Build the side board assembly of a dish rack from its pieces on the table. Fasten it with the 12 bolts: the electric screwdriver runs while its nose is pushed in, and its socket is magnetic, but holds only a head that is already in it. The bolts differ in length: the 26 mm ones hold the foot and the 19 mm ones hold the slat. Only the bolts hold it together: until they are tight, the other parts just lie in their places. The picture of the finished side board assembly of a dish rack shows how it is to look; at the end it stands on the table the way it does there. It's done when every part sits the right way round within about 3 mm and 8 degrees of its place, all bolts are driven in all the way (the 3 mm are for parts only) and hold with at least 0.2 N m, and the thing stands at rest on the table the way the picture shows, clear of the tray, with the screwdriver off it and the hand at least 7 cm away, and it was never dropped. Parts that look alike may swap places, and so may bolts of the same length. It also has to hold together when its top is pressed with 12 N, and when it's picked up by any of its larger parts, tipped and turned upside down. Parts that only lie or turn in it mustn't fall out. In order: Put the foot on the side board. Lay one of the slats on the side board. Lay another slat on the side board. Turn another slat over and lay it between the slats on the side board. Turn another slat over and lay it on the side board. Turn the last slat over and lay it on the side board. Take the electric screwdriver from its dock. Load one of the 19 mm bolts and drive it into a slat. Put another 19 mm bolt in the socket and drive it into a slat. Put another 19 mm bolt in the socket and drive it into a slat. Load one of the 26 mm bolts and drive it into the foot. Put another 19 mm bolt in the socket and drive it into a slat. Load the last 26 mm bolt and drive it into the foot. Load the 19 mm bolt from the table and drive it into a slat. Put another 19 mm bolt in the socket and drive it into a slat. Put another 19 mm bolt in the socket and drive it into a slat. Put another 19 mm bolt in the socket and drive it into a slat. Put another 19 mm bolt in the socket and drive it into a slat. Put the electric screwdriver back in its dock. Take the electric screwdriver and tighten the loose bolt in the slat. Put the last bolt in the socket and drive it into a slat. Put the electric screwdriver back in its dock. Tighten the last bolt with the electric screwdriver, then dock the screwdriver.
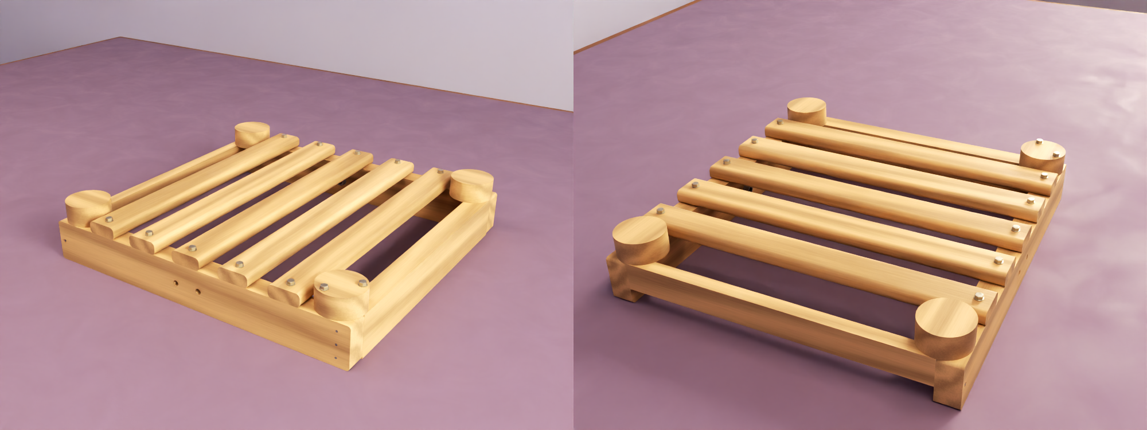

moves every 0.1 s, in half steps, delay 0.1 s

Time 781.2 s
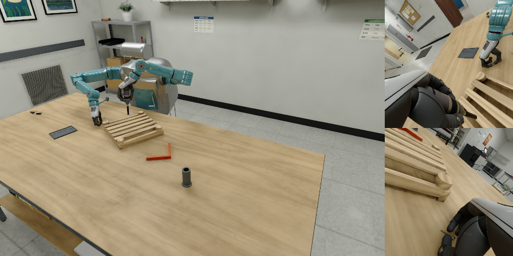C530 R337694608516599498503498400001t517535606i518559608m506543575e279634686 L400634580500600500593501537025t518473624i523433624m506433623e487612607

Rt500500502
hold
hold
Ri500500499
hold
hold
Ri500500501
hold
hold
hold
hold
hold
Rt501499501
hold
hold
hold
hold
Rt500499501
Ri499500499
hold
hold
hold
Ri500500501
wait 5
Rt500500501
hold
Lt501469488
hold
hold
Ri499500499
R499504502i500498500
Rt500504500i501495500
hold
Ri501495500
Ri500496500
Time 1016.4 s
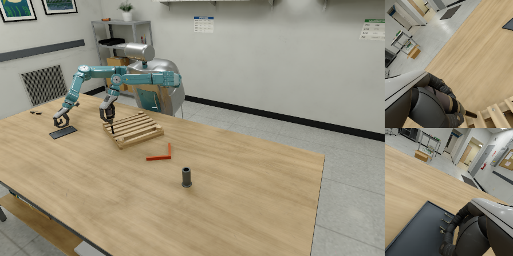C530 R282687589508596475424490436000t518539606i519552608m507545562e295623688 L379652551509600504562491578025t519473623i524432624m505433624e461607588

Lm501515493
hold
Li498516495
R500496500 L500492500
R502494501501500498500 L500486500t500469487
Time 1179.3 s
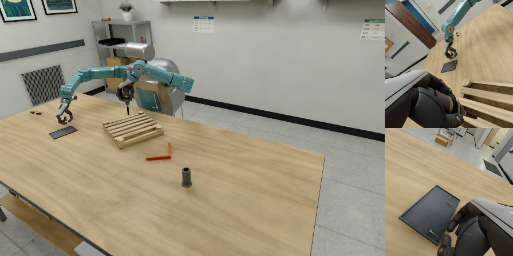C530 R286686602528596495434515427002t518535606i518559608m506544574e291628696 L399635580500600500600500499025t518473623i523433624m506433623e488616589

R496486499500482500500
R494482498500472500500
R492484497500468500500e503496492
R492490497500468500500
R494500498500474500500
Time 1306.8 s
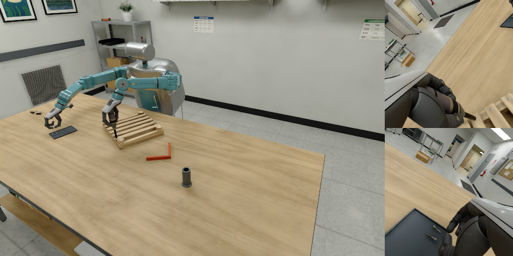C530 R271685583500597478428485432000t517537606i518557608m506543574e298640683 L386653541506600505571492570025t518473623i523433624m506433623e465613586

L501520498
L501520498
L501522498
hold
hold
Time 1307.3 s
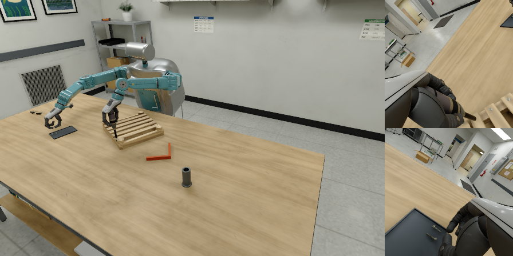C530 R271685583500597478428485432000t517537606i518557608m506543574e298640683 L386653541506600505571492570025t518473623i523433624m506433623e465613586

hold
hold
L501522498
hold
hold
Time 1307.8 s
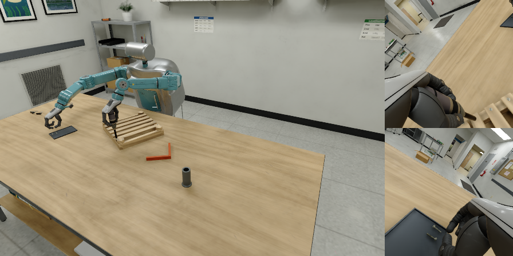C530 R272685583500597478428485432000t517537606i518557608m506543574e298640683 L386653541506600505571492570025t518473623i523433624m506433623e465613586

L503522499
hold
hold
hold
hold
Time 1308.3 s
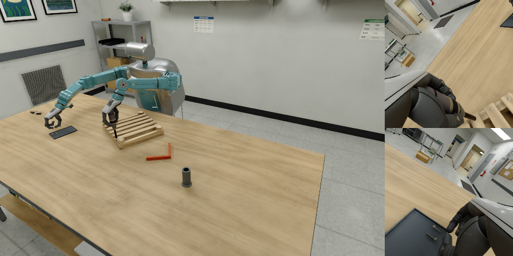C530 R271685583500597478428485432000t517537606i518557608m506543574e298640683 L386654541506600505571492570025t518473623i523433624m506433623e465613586

hold
hold
hold
hold
L501522498
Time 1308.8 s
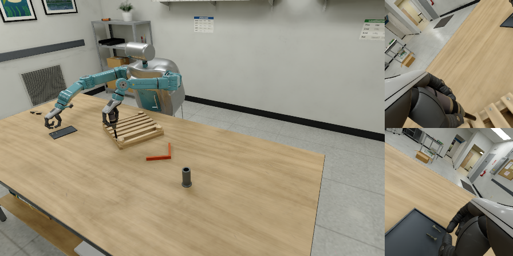C530 R271685583500597478428485432000t517537606i518557608m506543574e298640683 L386654541506600505571492570025t518473623i523433624m506433623e465613586

Lt502468487
hold
hold
L501520503t493470488
hold
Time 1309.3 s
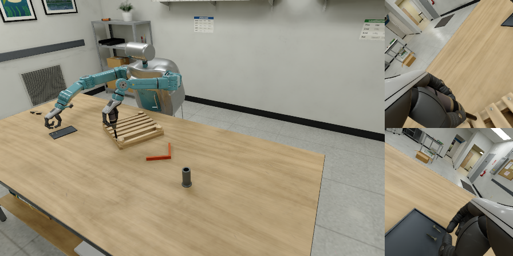C530 R271685583500597478428485432000t517537606i518557608m506543574e298640683 L386654541506600504571493570023t524472623i523433624m505434623e465613586

Lt494470488
L501520498503500499500
Lt495469487i499515495
Lt495469487
L503522499t497476491i499511496m500511496
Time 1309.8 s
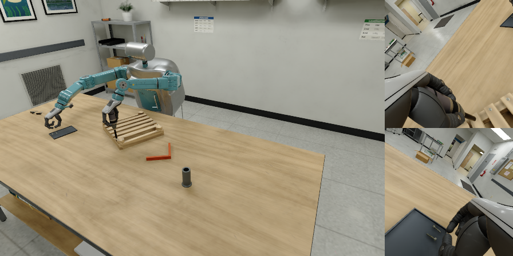C530 R271685583500597478428485432000t517537606i518557608m506543574e298640683 L386654541506600505571493570024t521473623i523434624m506433623e465613586

Lt499491498i499503499m500504499
Lt501500500i499499500m499500500
Lt501501500i499498500m500499500
Lt501501500i500498500m500498500
Lt500501500i500498500m501498500
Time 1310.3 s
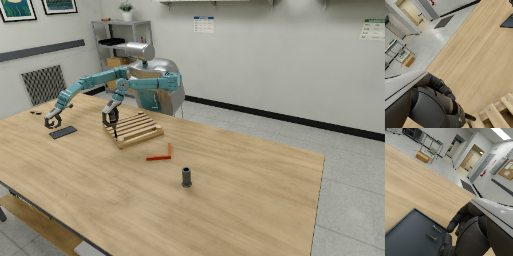C530 R271685583500597478428485432000t517537606i518557608m506543574e298640683 L386654541506600505571493570029t521476624i523432624m505431623e465613586

L502520497501500498500t500502499i500497500m500497500
L501524496497500501500
L501528496493500503500t494502501i501499501m501499502
Lt494498501i501498501m501499502e510502499
Lt496484498i500505500m501505500
Lt500469491i499512497m500512496
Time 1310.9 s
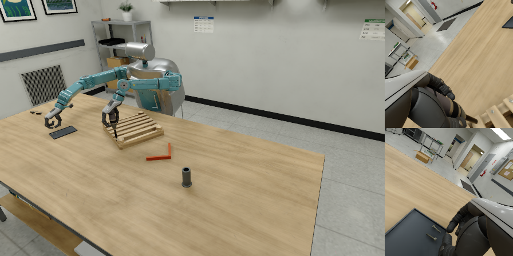C530 R271685583500597478428485432000t517537606i518557608m506543574e298640683 L385654541503600501571497570037t518480624i524429625m506428625e467613586

Lt501462486i498516496m499515494
Lt500467488i499509497m499509496
Lt499474492i499504499m500505498
Lt501465486i499509497m500509496
Lt501463485i499511497m500510496
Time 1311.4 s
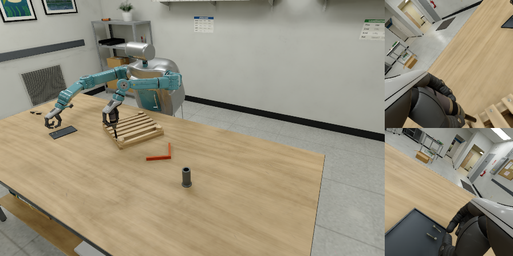C530 R272685583500597478428485432000t517537606i518557608m506543574e298640683 L385654541504600502571496570026t518476624i523435624m506434623e467613586

Lt501463484i499511496
hold
Lm500511495
hold
hold
Lm499511496
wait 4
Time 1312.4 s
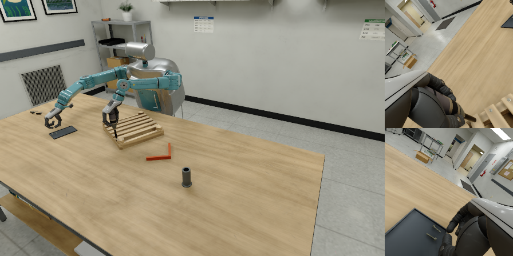C530 R272685583500597478428484432000t517537606i518557608m506543574e298640683 L385654541504600502571495570026t519476624i523436624m506434623e467613586

L502516494497496501500
L504500498497492501500
L503492499497496501500
L502490501497504501500t501464485
L501490498497506501500m500512495
L499486497497500501500
